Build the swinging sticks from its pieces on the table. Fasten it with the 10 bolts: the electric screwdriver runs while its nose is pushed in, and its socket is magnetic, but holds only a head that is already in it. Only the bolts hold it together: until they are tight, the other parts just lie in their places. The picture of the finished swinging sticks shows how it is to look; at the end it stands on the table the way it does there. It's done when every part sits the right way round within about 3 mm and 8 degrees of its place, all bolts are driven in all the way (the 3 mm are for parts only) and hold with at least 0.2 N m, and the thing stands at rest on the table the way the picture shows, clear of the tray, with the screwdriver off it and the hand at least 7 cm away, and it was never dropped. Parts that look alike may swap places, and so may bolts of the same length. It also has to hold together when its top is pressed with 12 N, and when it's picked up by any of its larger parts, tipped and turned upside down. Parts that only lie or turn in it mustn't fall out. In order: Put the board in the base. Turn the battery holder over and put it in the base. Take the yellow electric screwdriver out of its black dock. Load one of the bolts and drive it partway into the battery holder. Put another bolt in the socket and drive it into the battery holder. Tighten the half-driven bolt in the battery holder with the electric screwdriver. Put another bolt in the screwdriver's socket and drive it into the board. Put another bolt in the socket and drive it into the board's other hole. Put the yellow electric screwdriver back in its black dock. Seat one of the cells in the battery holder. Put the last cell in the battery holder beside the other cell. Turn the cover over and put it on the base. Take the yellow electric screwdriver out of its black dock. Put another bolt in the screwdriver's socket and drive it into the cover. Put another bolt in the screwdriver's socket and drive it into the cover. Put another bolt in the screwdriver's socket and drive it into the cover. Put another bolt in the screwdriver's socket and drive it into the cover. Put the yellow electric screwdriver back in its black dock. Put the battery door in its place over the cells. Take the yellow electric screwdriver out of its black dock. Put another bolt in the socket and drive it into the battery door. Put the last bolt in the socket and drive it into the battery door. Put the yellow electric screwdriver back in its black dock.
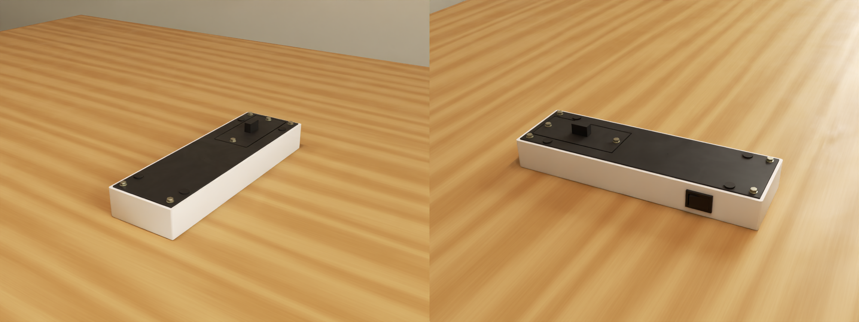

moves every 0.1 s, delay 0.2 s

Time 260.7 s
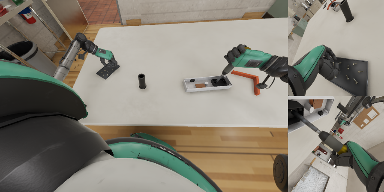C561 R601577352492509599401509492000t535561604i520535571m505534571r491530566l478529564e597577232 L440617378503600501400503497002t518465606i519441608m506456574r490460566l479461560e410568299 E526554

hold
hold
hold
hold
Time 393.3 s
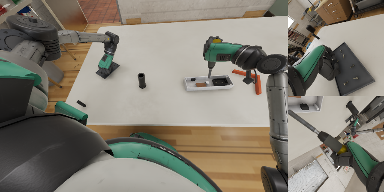C561 R571564350512502599410543510000t535564603i520536570m505535570r491531564l478530562e591584225 L433621369498600497564504577004t518467606i519439608m506457574r491460566l479461560e423534322 E526554

Li499500500
hold
Rt499502499
Rt500501500 L500500499
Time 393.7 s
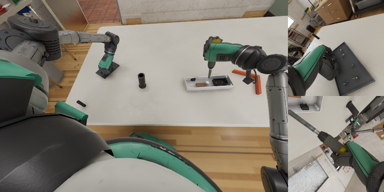C561 R571564350512502599410543510000t534565602i520536570m505535570r491531565l478530561e591584225 L433621369498600497564504577004t518467606i518439608m506457574r491460566l479461560e423534322 E526554

Rm500509488
hold
Rt499503498
hold
Rt498504498
Rt498504498
hold
Rt498505497
Rr499510490 Lt500499500
Lt500495500i501505500
Rt498506497
hold
Rl500509487 Li500505500
Rt497506496 Li500505500
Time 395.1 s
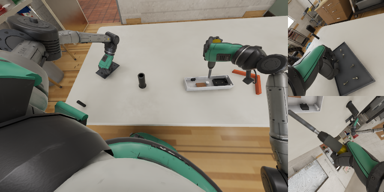C561 R571564350512502599410543510000t535564602i520536570m506535570r491531564l478530561e591584225 L433621369498600497564504577000t518463606i519443608m506457574r491460566l479461560e423534322 E526554

Lt500499500
Ri502507486 L500497500t500497500
Rt499503498 L500500500t500496500i500502500
Rt500501499 Lt500496500
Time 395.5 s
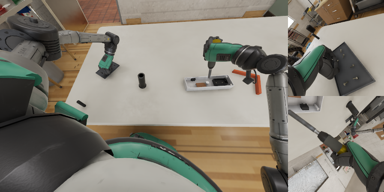C561 R571564350512502599410543510000t535564602i520536570m506535570r491531564l478531562e591584225 L433621369498600497564504577000t518462606i519447608m506457574r491460566l479461560e423534322 E526554

Lt500500499i500502499m500499500
Rt499502499 Lm500499498r500500498l500500498
L500500500
L500497500t500498499i500502499m500500498r499500497l500500498
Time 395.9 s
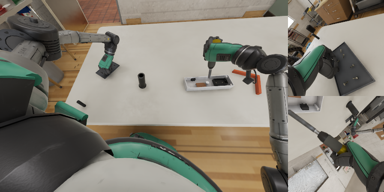C561 R571564350512502599410543510000t535563603i520536570m506535570r491531564l478530562e591584225 L433621369497600497564504577000t518460607i519447608m506457574r491460566l479461560e423534322 E526554

Rr499511491 L500494500m500500498
L500490499l500500499
L500487499
L499488500
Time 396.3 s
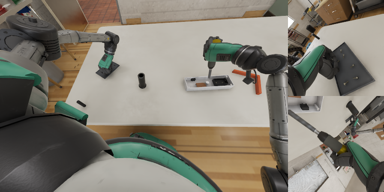C561 R571564350512502599410543510000t536563603i520536570m506535570r491531564l478530562e591584225 L433620369498600497564504577000t517461606i519448608m506456571r490460563l479461557e423534322 E526554

L499491500
Ri501508486l499509487
hold
Rr498510491
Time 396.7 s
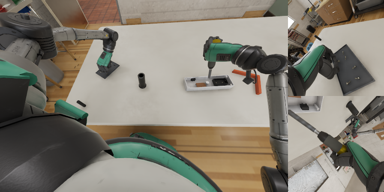C561 R571564350512502599410543510000t536563603i520536570m506535570r491531565l478531562e591584225 L433616369498600497564504577000t517461606i519448608m506456570r490460563l478460557e421532321 E526554

hold
hold
Rt498504498
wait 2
Rt498505498 L500499500
R497495499499499500500l500509487 L500496499
R494490497499498501500 L501493497500499500500t501498499
R488482495499496503500t498505497 L503488492500495500500
R483474493498494504500t498506496 L505485485500491500500
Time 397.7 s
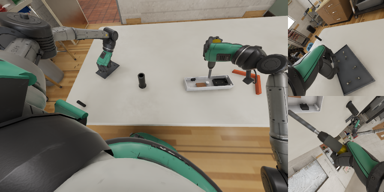C561 R571564350511502599410543509000t535564603i520536570m506535570r491531565l478531562e591584225 L433615369498600497564504577000t517461606i519448608m506456570r490460563l478460557e421532321 E526554

R477466491498492504500r499510490 L507484477500487501500
R473462490497491505500 L510486471500484501500
R472459490497491506500l500509486 L512487470500481502500
R472458490498490506500 L514488471500480502500
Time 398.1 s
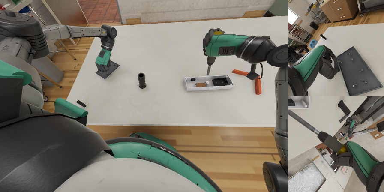C561 R565556348505504600408539503000t535564603i520536570m506535570r491531565l478531562e592582228 L435611365498600497558504582000t518461606i519448608m506456570r490460563l478460557e416529319 E526554

R472459490498490506500t497506496e496490523 L515488473500480503500
R472460490497490506500 L516488475500481503500
R471460490497490506500t498505497 L516488477500481503500
R470460490498490506500t499502499 L516489478499480504500
